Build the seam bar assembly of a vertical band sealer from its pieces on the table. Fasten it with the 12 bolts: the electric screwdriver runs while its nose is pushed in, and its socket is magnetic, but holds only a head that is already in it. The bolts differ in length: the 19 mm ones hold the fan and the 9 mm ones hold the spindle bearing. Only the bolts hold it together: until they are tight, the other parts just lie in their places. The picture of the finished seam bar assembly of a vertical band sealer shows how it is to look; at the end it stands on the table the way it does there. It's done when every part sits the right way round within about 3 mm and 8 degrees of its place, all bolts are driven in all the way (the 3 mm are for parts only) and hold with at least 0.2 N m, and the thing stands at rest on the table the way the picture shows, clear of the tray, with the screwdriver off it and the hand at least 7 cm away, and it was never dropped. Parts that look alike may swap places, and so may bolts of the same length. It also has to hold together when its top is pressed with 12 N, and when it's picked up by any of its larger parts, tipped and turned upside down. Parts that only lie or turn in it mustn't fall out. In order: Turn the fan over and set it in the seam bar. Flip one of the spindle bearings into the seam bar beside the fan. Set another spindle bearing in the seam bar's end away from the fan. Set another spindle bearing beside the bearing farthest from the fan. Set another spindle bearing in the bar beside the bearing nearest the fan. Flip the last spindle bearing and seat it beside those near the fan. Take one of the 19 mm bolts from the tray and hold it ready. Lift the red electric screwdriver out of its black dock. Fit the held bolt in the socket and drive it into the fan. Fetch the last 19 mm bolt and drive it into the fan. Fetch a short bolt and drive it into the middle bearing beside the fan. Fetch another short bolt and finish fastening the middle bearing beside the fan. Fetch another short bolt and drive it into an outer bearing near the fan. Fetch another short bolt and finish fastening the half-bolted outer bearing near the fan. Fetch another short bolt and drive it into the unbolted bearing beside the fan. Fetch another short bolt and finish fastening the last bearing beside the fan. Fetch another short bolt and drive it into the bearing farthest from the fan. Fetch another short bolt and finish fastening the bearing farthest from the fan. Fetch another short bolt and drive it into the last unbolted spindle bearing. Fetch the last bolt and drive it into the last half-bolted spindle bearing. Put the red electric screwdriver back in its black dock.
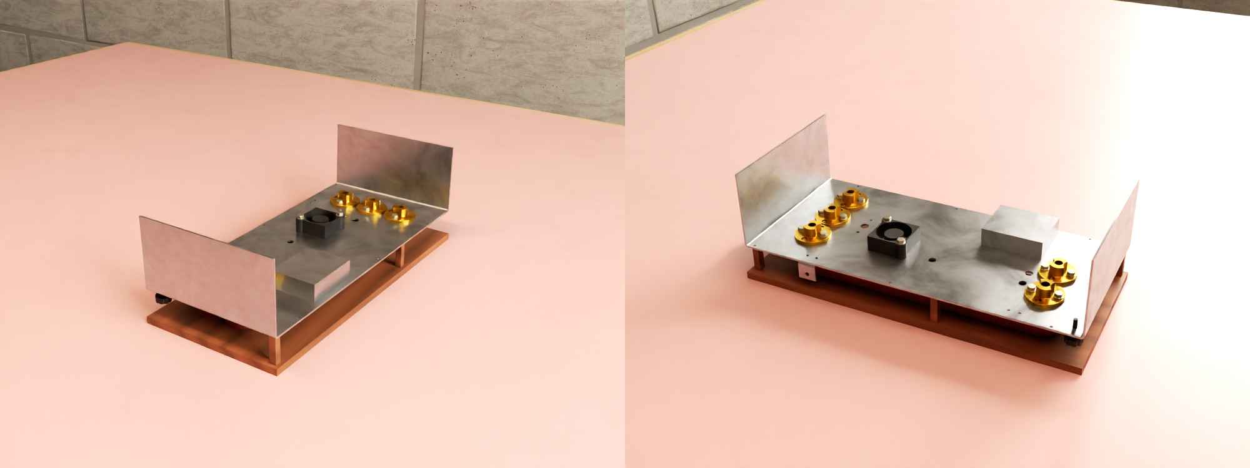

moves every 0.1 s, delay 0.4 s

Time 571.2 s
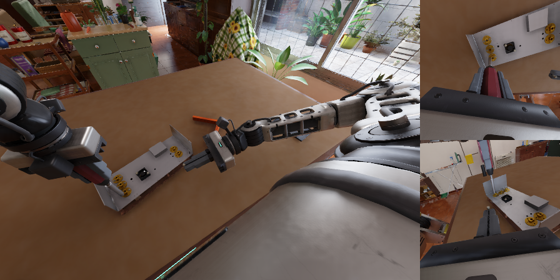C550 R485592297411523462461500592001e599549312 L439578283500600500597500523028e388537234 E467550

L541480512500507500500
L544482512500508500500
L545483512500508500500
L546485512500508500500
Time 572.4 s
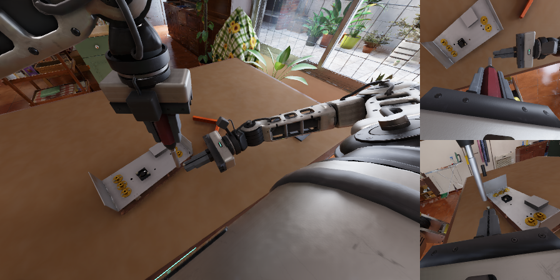C550 R485592297411523462461500592001e599549312 L483557295500600500600500498028e419522265 E467550

hold
hold
hold
hold
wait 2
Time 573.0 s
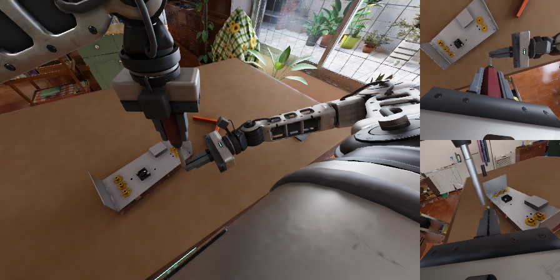C550 R485592297411523462461500592001e599549312 L485557295501600500600499497028e422522266 E467550

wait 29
L500499500500498500500
L499500502500491500500
L499501504500485500500
L499502504500483500500
L500502503500486500500
L500501502501492500500
L500501501
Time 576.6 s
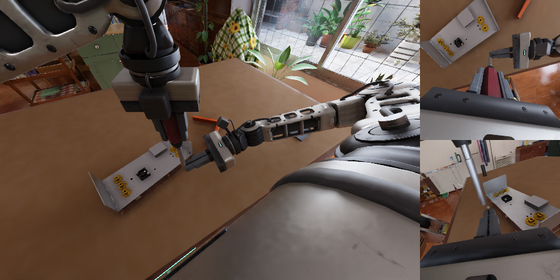C550 R485592297411523462461500592001e599549312 L485558296501600500600499502028e421522266 E467550

L500502500
L500502499
L500502499
L500502500500497500500
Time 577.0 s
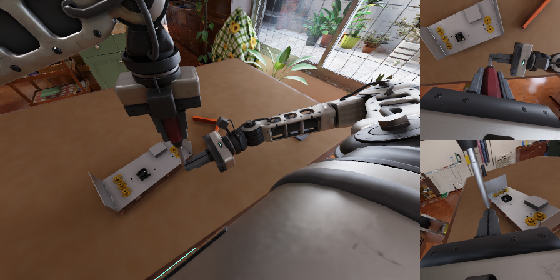C550 R485592297411523462461500592001e599549312 L485559297501600501598499522028e421522266 E467550

R500499500 L500501500499490500500
L499501500500489500500
L500500500500498500500
L500499500500508500500
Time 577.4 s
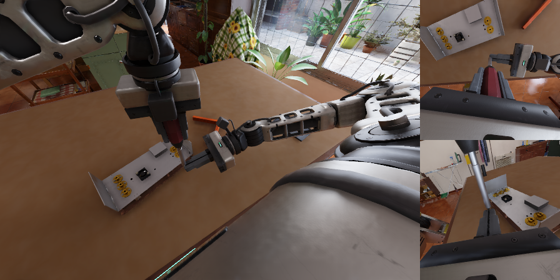C550 R485592297411523462461500592001e599549312 L485560297501600501598499522028e421522266 E467550

L500499500500515500500
L501500500500517500500
L501500500500514500500
hold
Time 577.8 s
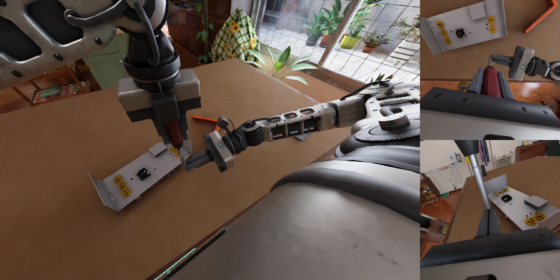C550 R485592297411523462461500592001e599549312 L485560297501600500595499531028e421522266 E467550

L500499500500494500500
L499499500500488500500
L499499500500492500500
hold
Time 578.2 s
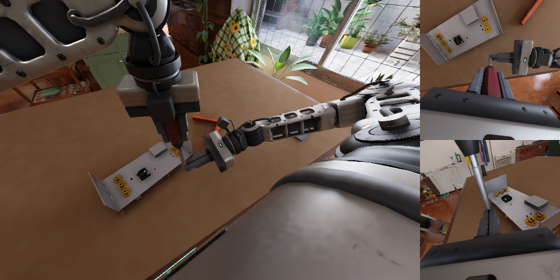C550 R485592297411523462461500592001e599549312 L485560297501600500599499510028e421523266 E467550

hold
hold
Le498483496
hold
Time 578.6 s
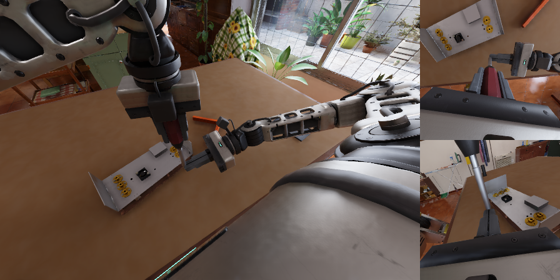C550 R485591297411523462461500592001e599549312 L485560297501600500598499520028e421522266 E467550

hold
hold
hold
hold
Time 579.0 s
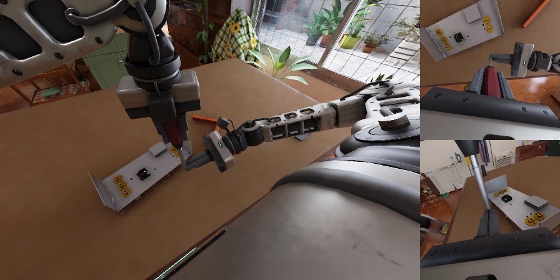C550 R485592297411523462461500592001e599549312 L485560297501600500598499520028e421520266 E467550

hold
hold
hold
hold
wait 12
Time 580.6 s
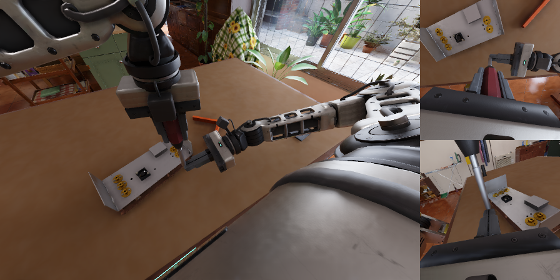C550 R485591297411523462461500592001e599549312 L485560297501600500598499520028e421518265 E467550

hold
hold
hold
hold
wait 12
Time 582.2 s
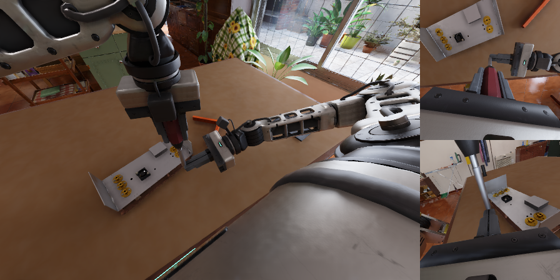C550 R485591297411523462461500592001e599549312 L485560297501600500598499520028e421518265 E467550

R500500500500500500515
R500500500500500500509
hold
hold
hold
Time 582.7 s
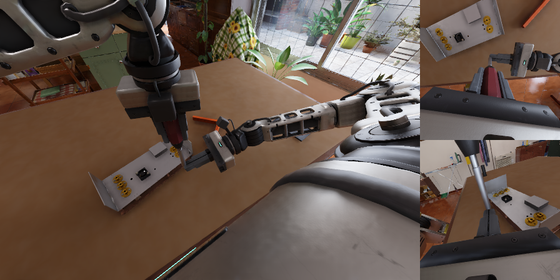C550 R485591297411523462461500592001e599549312 L485560297501600500598499520028e421518265 E467550

R504501502 L500498502
R509502506501500499500 L499496505
R517503512504500498500 L495496512
R526503518508501496503 L491497520
R534504523513501494503 L487502528
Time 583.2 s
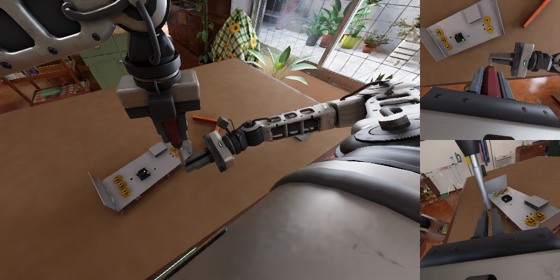C550 R485591297411523462461500592009e599549312 L485560297501600500598499520028e421518265 E467550

R539505527517500492495 L485507533
R541506532519499490500 L484512536501499501500
R542506534520498488500 L484517537
R543505533520497488500 L485520533
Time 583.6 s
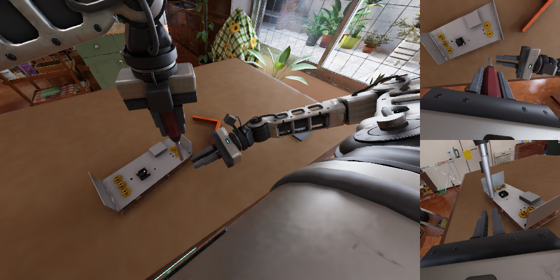C550 R492593302411528464461496592012e603543309 L482559302501600500598499520028e421518266 E467550

R544504533520497488500e510479481 L487521526
R544503533520497487500 L491519517
R544503534519496486500 L495514509
R545503535518494486500 L498508503
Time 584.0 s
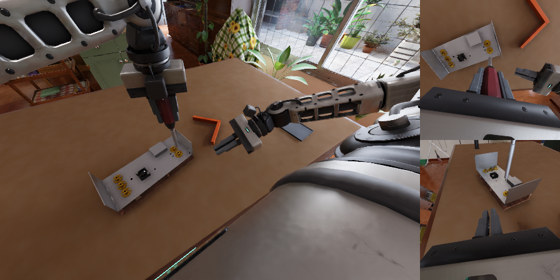C550 R510595315417549474458477588005e610530302 L476564317500600500598500521028e425520268 E467550

R545504536518494485500 L499504501
R545504536518494485500
R546504534517493484500
R546504533516492483500
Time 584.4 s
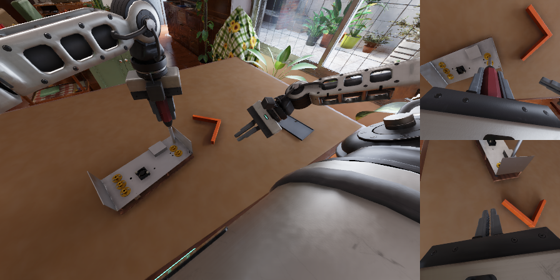C550 R526593331430570488448461576005e610518296 L468569327500600500598500521028e424522270 E467550

R544503533515492483500
R543503534514492483500
R544502535513492482500
R544503535512492482500
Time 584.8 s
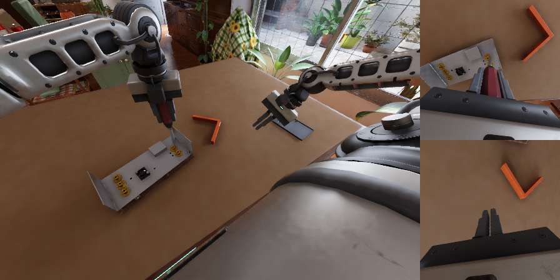C550 R546595346448585502432457559005e611514293 L468570327500600501598500521028e424522271 E467550

R544505534511492482500
R539508529510493484500
R532512523508494487500
R523513516505496491500
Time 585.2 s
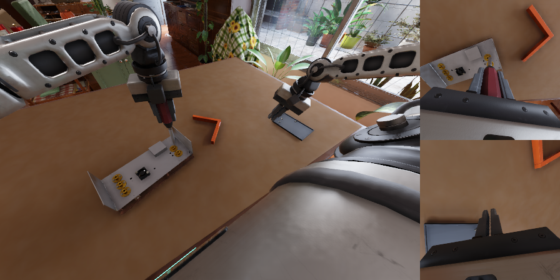C550 R565596361470594516415466541005e610513294 L468570327500600501598500521028e424522271 E467550

R514512509502498495500
R506508504501499497500
hold
hold
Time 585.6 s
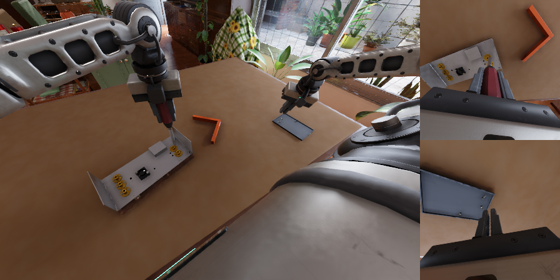C550 R582600374490596528405482527005e609515297 L468570327500600501598500521028e424522270 E467550

hold
hold
hold
hold
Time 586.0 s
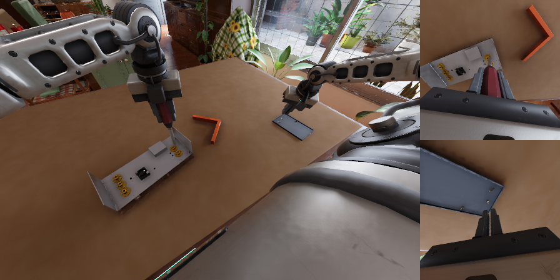C550 R586603376495595530404487524005e609518299 L468570327500600501598500521028e424522270 E467550

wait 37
R500501500
R500503500 L500501500
R500505500500500501500 L500502500
R499508500 L500503500
R499510500 L500503500
R500510500 L500503500
R500508500 L500503500
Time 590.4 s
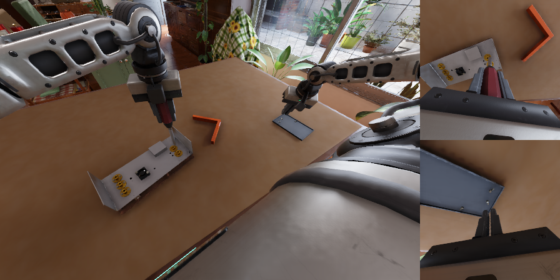C550 R585604376495595530404487525005e609518299 L468570327500600501598500521028e424522271 E467550

R499505500 L501503500
R499503499 L500502500
R499501497 L500502500
R499500494
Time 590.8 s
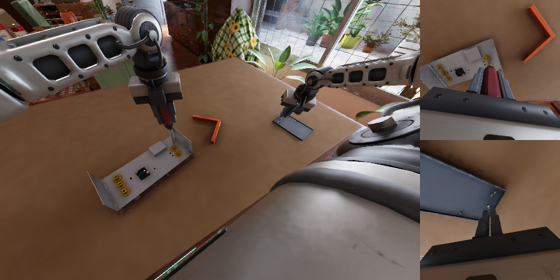C550 R585608376494595529404486525005e608520300 L468572327500600501598500521028e424523271 E467550

R499500493
R498500493500499500500
R498500494
R499500495498500499500
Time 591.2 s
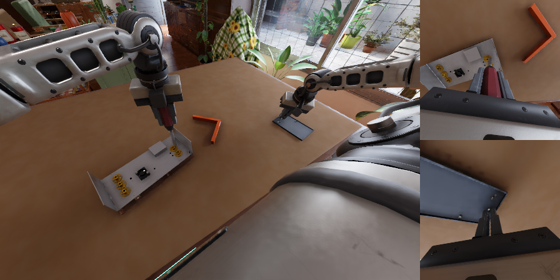C550 R585609375494595530404486525005e608520300 L468573327500600501598500521028e424524271 E467550

R499501497492501498500
R499502500488501498500
R500503501487501498500 L500500500
R501502501486501498500
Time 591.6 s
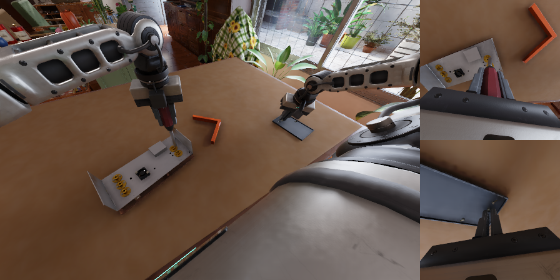C550 R584609373494595530404486524005e609518299 L468573327500600501598500521028e424524271 E467550

R500503500486501497500
R499503500489501498500
hold
R500501500499500500495
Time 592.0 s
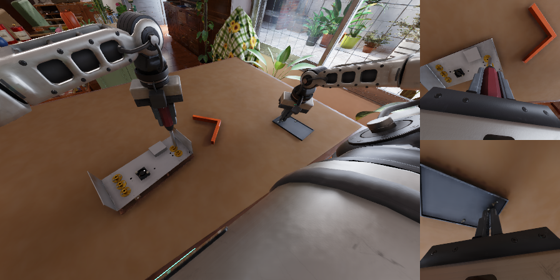C550 R584610372497599515404493526005e607523302 L468573327500600501598500521028e424524271 E467550

hold
hold
hold
hold
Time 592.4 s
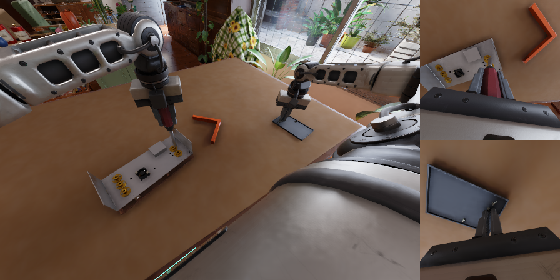C550 R584610372499600500404500528005e604532307 L468574327500600501598500521028e424524271 E467550

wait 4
Le500492500
hold
hold
hold
